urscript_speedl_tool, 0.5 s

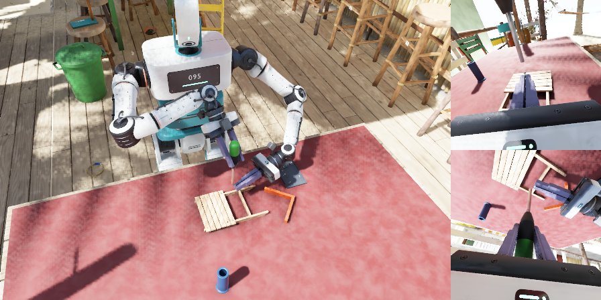R 50 910 825, 39 77 -50, 78 0 62, 35. L 65 1087 847, -81 22 -54, -53 9 84, 2. Base. Camera 1186, 1 72 69, 100 -1 0

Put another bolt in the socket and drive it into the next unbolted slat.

speedl(in_tool([0.000, 0.000, 0.000, 0.00, 0.00, 0.00]), a=5) # right
rq_move(255) # right
speedl(in_tool([0.012, 0.003, 0.025, 0.00, 0.14, -0.15]), a=5) # left
rq_move(255) # left
set_base([0.000, 0.000, 0.000])
